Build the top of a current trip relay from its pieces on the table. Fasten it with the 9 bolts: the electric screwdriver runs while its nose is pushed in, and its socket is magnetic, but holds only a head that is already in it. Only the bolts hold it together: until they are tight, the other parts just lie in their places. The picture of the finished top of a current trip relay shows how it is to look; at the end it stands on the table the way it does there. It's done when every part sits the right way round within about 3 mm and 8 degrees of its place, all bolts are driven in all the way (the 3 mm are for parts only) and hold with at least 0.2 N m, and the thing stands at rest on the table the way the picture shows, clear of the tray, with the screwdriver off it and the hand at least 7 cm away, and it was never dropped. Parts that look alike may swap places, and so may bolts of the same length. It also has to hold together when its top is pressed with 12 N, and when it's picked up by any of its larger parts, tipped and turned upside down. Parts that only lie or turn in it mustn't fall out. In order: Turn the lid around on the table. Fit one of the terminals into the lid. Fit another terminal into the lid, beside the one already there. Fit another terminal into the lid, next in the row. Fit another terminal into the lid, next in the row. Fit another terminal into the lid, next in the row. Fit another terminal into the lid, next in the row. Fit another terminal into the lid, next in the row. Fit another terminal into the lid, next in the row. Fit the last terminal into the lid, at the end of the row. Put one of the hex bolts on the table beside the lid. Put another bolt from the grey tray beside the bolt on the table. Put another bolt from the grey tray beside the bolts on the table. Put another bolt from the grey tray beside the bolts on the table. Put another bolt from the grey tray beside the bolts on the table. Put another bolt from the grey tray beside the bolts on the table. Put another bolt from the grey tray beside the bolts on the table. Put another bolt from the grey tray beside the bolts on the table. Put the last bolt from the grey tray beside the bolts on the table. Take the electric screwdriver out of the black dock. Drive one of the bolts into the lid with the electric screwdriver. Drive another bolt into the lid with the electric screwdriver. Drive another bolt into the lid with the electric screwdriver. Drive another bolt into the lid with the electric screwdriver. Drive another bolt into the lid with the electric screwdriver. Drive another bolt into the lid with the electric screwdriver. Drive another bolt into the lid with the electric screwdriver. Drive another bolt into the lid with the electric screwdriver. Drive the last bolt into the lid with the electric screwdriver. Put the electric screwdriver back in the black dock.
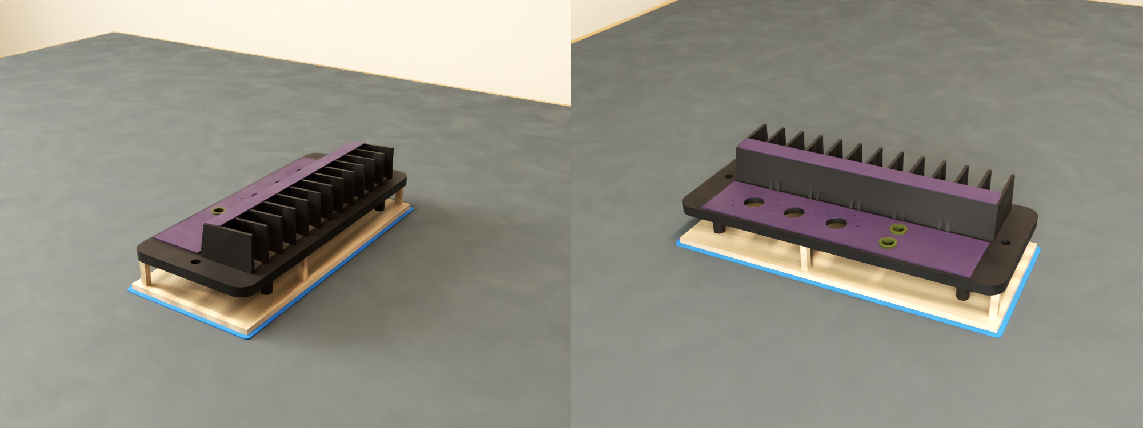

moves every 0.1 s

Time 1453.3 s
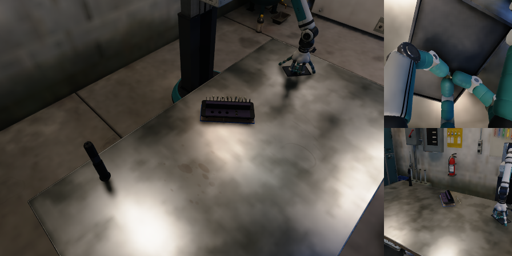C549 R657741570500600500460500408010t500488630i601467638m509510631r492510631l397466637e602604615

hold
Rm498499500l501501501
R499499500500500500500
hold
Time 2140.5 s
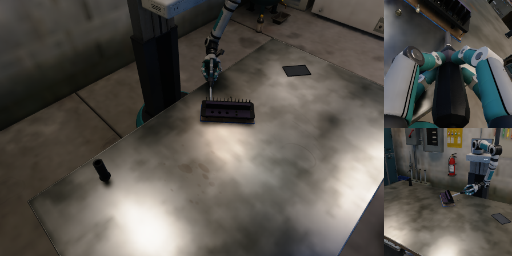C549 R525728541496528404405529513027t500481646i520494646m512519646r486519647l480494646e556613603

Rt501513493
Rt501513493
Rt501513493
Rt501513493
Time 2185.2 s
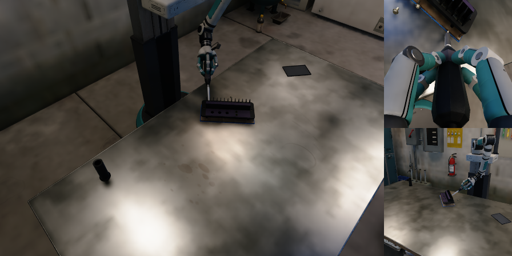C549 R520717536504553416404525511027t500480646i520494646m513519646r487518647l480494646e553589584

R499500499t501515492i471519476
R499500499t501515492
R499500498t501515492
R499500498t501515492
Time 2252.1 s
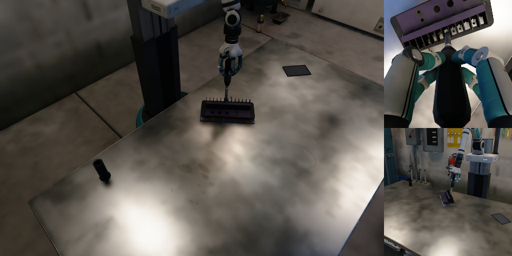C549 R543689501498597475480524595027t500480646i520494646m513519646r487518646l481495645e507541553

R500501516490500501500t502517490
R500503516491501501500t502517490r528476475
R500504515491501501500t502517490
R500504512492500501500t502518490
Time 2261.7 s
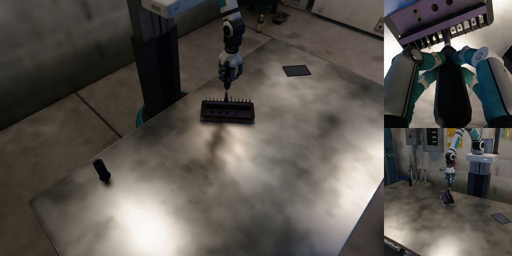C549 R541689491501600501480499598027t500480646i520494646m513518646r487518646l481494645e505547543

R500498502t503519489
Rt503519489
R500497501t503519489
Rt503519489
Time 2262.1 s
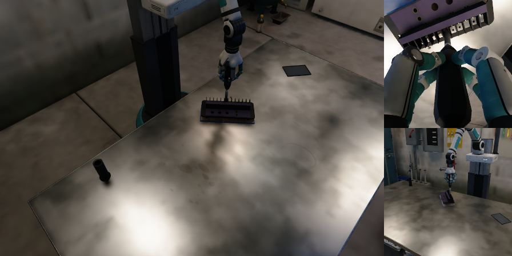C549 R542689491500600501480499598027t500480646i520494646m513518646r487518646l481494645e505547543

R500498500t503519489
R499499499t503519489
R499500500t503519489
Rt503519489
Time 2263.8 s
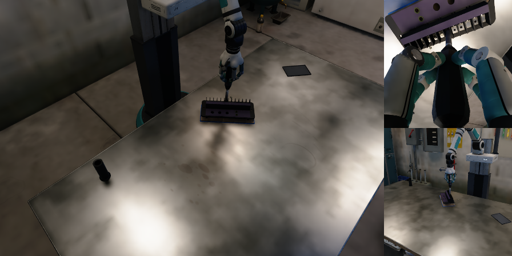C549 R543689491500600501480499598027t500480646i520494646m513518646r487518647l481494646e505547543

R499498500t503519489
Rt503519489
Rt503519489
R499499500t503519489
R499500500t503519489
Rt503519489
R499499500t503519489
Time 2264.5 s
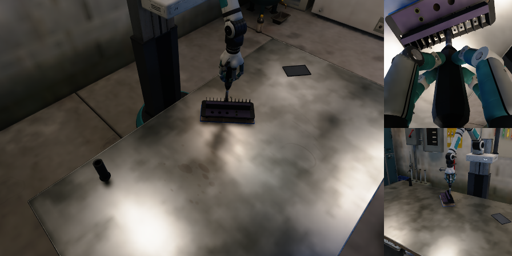C549 R543689490500600501480499598027t500480646i520494646m513518646r487518647l481494646e505547543

R499498499t503519489
R498498499t503519489
R498497499t503519489
R498497499t503519489
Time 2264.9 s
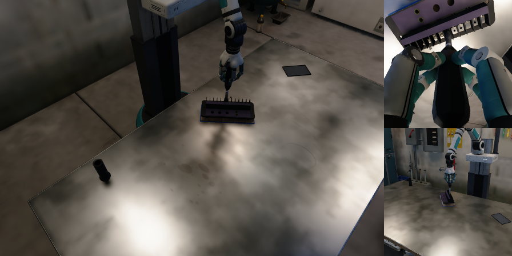C549 R543689490500600501480499598027t500480646i520494646m513518646r487518647l481494646e505547543

Rt503519489
R499498500t503519489
R499499500t503519489
R499500500t503519489
R499501500t503519489r527477476
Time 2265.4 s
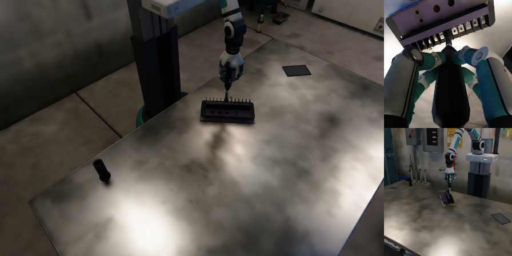C549 R542689489500600501480499598027t500480646i520494646m513518646r487518646l481494646e505548542

R499501501t503519489
R499500502t503519489
R498498501t503519489
R498498499t503519489
R498499499t503519489
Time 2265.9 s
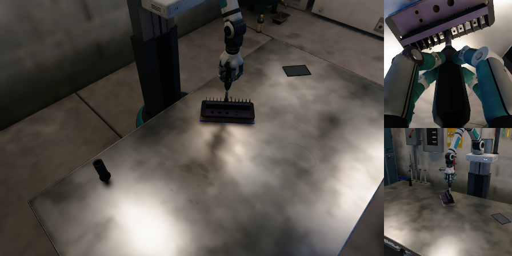C549 R542689489500600501480499598027t500480646i520494646m513518646r487518646l481494646e505548542

R499500500t503519489
Rt503519489
Rt503519489
R499499501t503519489
R497498501t503520489
R497498501t503520489
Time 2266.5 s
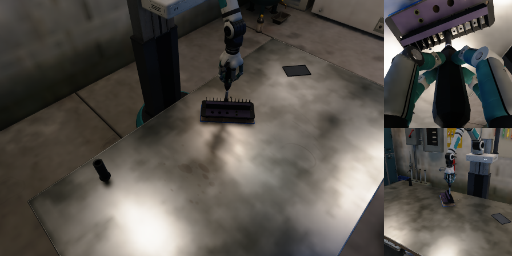C549 R542689490500600501480499598027t500480646i520494646m513518646r487518646l481494646e505547542

R498497501t503520489
R498497501t503519488i469519474r526477477l522502488
Rt503519488l521502488
R498498501t503519489i470519475m481470475r526478478l521502489
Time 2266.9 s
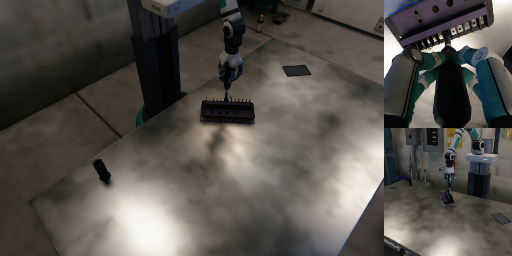C549 R542689490501600501480499598027t500480646i520494646m513518646r487518646l481494646e504547543

R498499501t503519489r526477478
R499500500t503519489i469519474m481469474r526477477l522503488
R499501500t503519489
Rt503519489
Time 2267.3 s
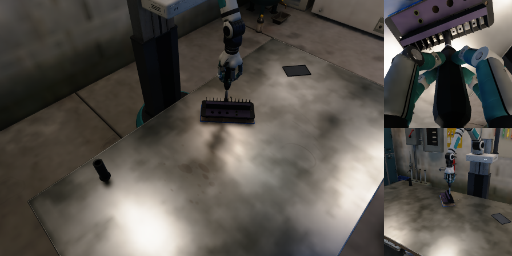C549 R541689490501600501480499598027t500480646i520494646m513518646r487518646l481494646e504547542

R499499501t503519489
R498498502t503519489
Rt503519489
R497498502t503519489
R498497502t503519488l521502488
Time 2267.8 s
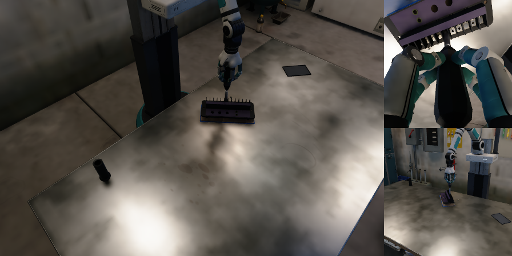C549 R541689490501600501480499598027t500480646i520494646m513518646r487518646l481494645e504547543

R499497501t503519488
R500498500t503519488
R499499499t503520488i468519472m479468472r527476476l522503487
R499500500t503521488i467519471m478467470r527475475l524503487
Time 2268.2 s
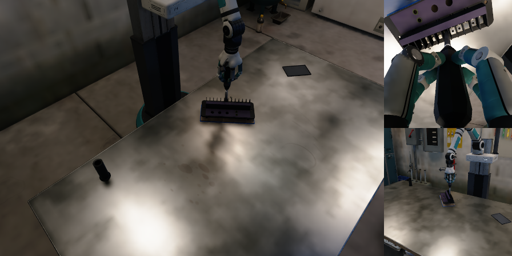C549 R541689490501600501480499598027t500480646i520494646m513518646r487518646l481494645e504547543

Rt503521487l524503486
Rt503521487m479468472
Rt503521487
R498498502t503521487
R499498503t503521487
Rt503521487
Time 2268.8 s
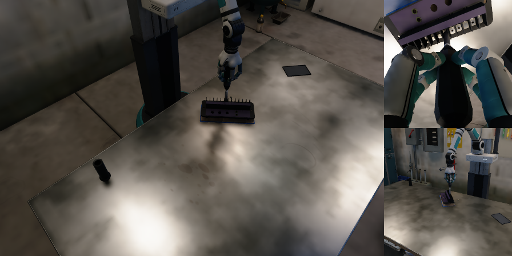C549 R541689491501600501480499598027t500480646i520494646m513518646r487518646l481494645e504547543

R500497501t503521487
Rt503521487
R499498501t503521487m479468471
R499499501t503521487
R499500501t503521488
Rt503521488
R498501500t503521488
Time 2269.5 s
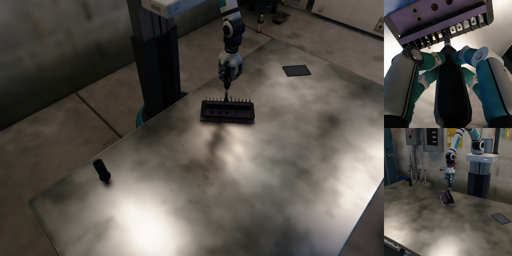C549 R541689491501600501480500598027t500481646i520494646m513518646r487518646l481494645e505547543

R499500501t503521487
R500498502t503521487
R499498501t503521488m479468472l523503487
R498499499t503521488
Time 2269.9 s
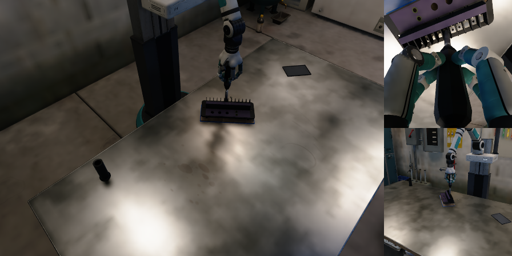C549 R542689491501600501480499598027t500481646i520494646m513518646r487518646l481494645e505547543

Rt503521487
R498500500t503521487
R499501501t503521488
Rt503521488
R501499502t503521487
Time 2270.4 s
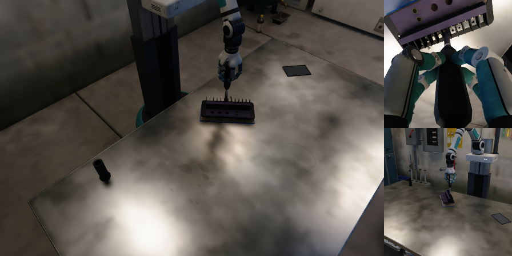C549 R541689491501600501480499598027t500481646i520494646m513518646r487518646l481494645e505547543

R500498501t503521488
Rt503520488
R498499500t503521488
Rt503521488
R499500500t503521488
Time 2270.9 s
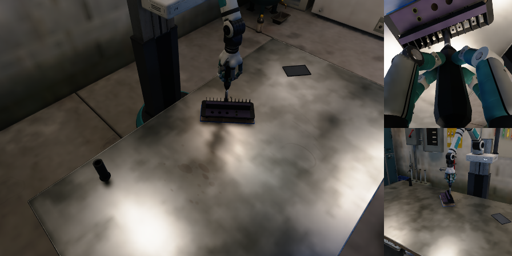C549 R542689491501600501480499598027t500481646i520494646m513518646r487518646l481494645e505547543

R500499501t503520488
R501498502t503520488
R502498501t503520488
R501497501t503520488
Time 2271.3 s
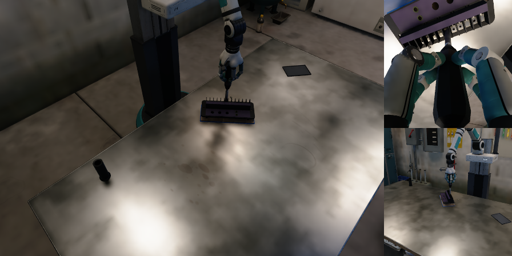C549 R542689491500600501480499598027t500480646i520494646m513518646r487518647l481494646e505547543

R501496500t503520488
R500497499t503520488
R499498499t503520488m480468472
R498499500t503520488i468519472r527476475
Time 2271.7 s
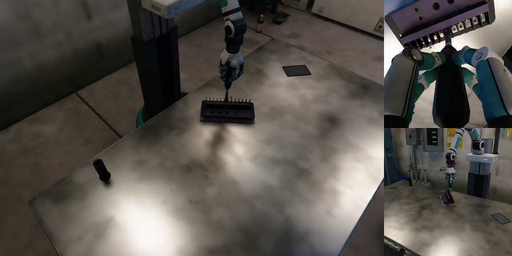C549 R543689491500600501480499598027t500480646i520494646m513518646r487518647l481494646e505547543

R499500501t503520488
R499501501t503520488
Rt503520488
Rt503520488
Rt503520488
Rt503520488
Rt503520488
Rt503520488
R499500501t503520488
R499499500t503520488
R499497500t503520488
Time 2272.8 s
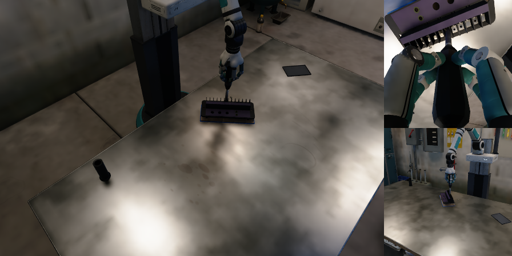C549 R543689491500600501480499598027t500480646i520494646m513518646r487518647l481494646e505547543

R498495500t503520488
R498493501t503520488
R499490502t503520488
R500490506498500500500t503520488
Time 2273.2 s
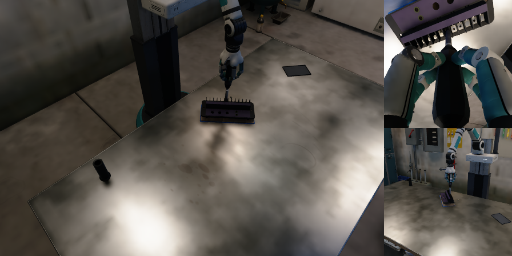C549 R543688491500600501480499598027t500480646i520494646m513518646r487518647l481494646e504546544

R501493517492500501500t503520488
R502496528486500502500t503520488
R503497532484500501500t503520488
R503498528487500501500t503520488
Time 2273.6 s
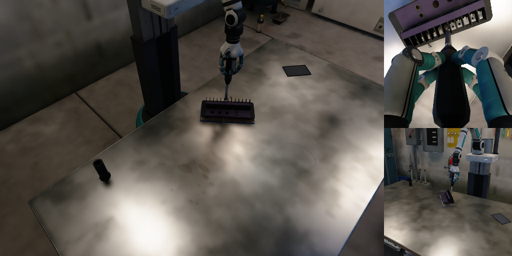C549 R543686500499599484480516597027t500480646i520494646m513518646r487518647l481494646e506540553

R502499524489500501500t503520488
R502499521490500501500t503520488
R501499522490500501500t503520488
R501500521490500501500t503520488
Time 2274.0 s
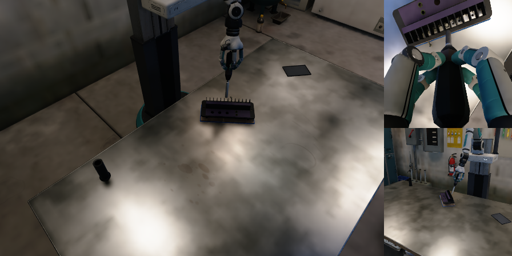C549 R544686508498596470480529594027t500481646i520494646m513518646r487518647l481494646e508537561

R501502519491500501500t503520488
R500503511494500500500t503520488
R499502502t503520488
R498500498t503520488
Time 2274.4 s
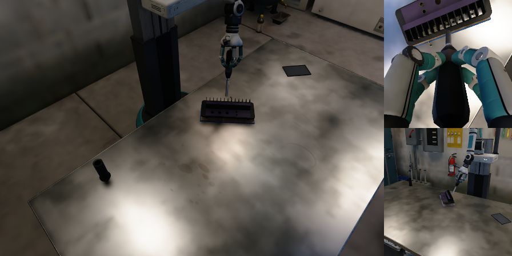C549 R545687514498592460479539590027t500481646i520494646m513518646r487518647l481494646e512537564

Rt503520488
Rt503520488
Rt503520488
Rt503520488
Rt503520488
Rt503520488
Rt503520488
Rt503520488
Rt503520488
Rt503520488
Rt503520488
Rt503520488i468518473l523504486
Rt503520488
Rt503520488
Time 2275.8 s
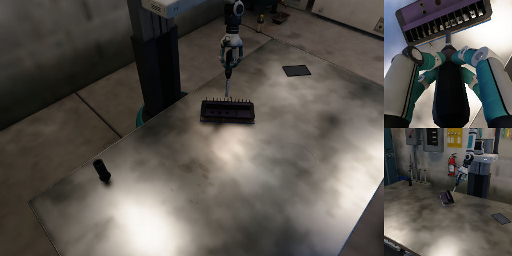C549 R545687513498592460479538590027t500481646i520494646m513518646r487518647l481494646e512537564

Rt503520488
Rt503520488
Rt503520488
Rt503520488
Rt503520488
Rt503520488
Rt503520488
Rt503520488
Rt503520488
Rt503520488
Rt503520488
Rt503520488
Rt503520488
Rt503520488
Rt503520488
Rt503520488
Rt503520488l524503486
Rt503520488
Rt503520488
Rt503520488
Rt503520488
Rt503520488
Rt503520488
Rt503520488
Rt503520488
Rt503520488
Rt503520488
Rt503520488
Rt503520488
Rt503520488
Rt503520488
Rt503520488
Rt503520488
Rt503520488
Rt503520488
Rt503520488
Rt503520488
Rt503520488i468519473
Rt503520488
Rt503520488
Rt503520488l524504486
Rt503520488
Rt503520488
Rt503520488
Rt503520488
Rt503520488
Rt503520488
R498500497t503520488
R497502493501500499500t503520488
R496503489502500499500t503520488
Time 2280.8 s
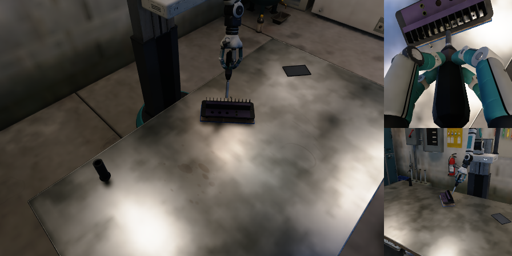C549 R545688512498592461479538590027t500481646i520494646m513518646r487518647l481494646e512538563

R496503487502500499500t503520488
R497503489t503520488
R497502493501500500500t503520488
R498502496t503520488
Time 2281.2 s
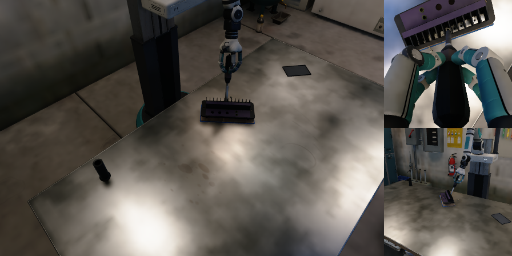C549 R544690507498593463480536591027t500481646i520494646m513518646r487518647l481494646e511540559

R498503498t503520488
R499503500t503520488
R499502501t503520488
R499500502t503520488
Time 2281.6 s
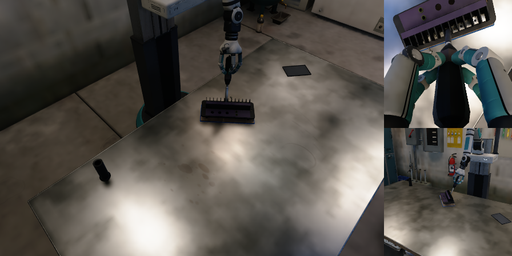C549 R544692507498593463480536591027t500481646i520494646m513518646r487518647l481495646e512541558

R499499503t503520488r527475475
R499499504t503520488l524504485
R499499503501500500500t503520488
R498498498504500500500t503520488
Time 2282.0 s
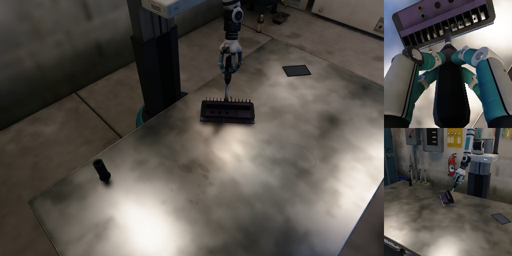C549 R544692508498593463479536591027t500481646i520494646m513518646r487518647l481495646e513541559

R498496491507500499500t503520488
R497495486509500499500t503520488m480467471r527475474
R497495485510500499500t503520488
R497496484510500499500t503520488l525504485
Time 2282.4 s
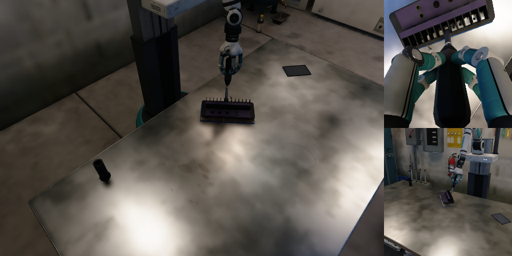C549 R544690503499597476480524595027t500481646i520494646m513518646r487518647l481495645e509541555

R497496484510500498500t503520488
R497496483511500498500t503520488
R498497482511500499500t503520488r528474474
R498498481511499499500t503520488
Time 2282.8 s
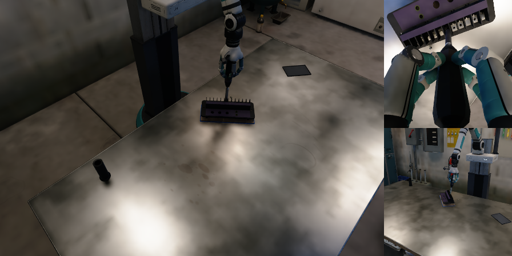C549 R543688496500600491480509598027t500481646i520494646m513518646r487518647l481495645e506543549

R497500481511499499500t503520488
R496501483510500498500t503520488
R497501488507500499500t503520488r527475474
R498501494504500499500t503520488
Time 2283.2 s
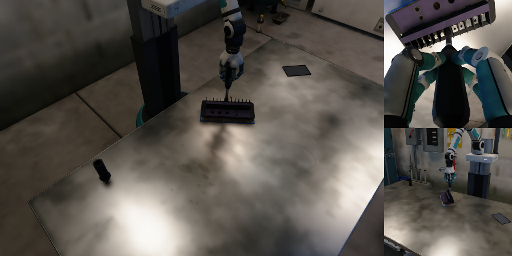C549 R543688490501600503480497598026t500481646i520494646m513518646r487518647l481495645e505547542

R498502499t503520488
R498502502500500500500t503520488
R499502504t503520488
Rt503520488
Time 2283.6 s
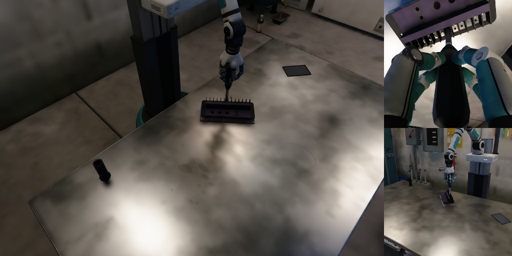C549 R543688490502600504480496598026t500481646i520494646m513518646r487518647l481495645e505548542

Rt503520488l525503485
Rt503520488
Rt503520488
Rt503520488
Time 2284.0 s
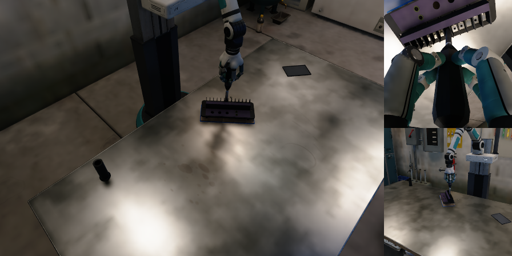C549 R543689490502600504480497598026t500481646i520494646m513518646r487518647l481494645e505548542

Rt503520488
Rt503520488
R499502500t503520488
R498504500t503520488
R498504501t503520488
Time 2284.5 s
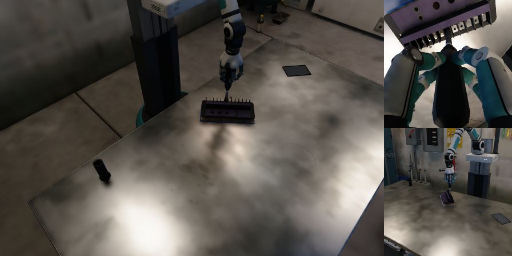C549 R543690490502600504480497598026t500481646i520494646m513518646r487518647l481494645e505548541

R498504501t503520488
R498505502t503520488
Rt503520488
R499504502t503520488
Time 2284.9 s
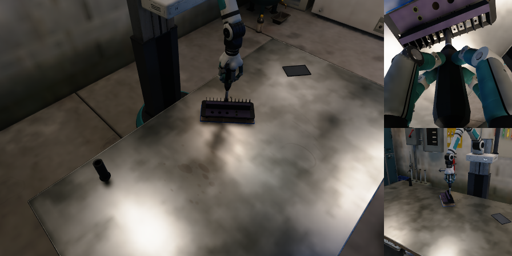C549 R542690490502600504480497598026t500481646i520494646m513518646r487518646l481494645e505549541

R499505502t503520488
R498505502t503520488
R498505502t503520488
Rt503520488m479467471
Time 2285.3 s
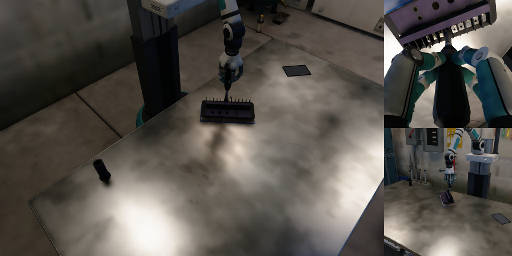C549 R542690490502600504480497598026t500481646i520494646m513518646r487518646l481494645e505549541

R498505501t503520488
R498506501t503520488
Rt503520488
Rt503520488
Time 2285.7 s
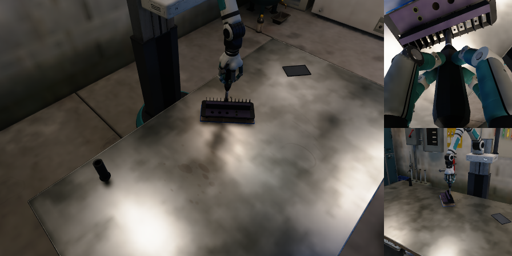C549 R542691490502600504480497598026t500481646i520494646m513518646r487518646l481494645e505549541

Rt503521488
Rt503521488
Rt503520488
Rt503520488
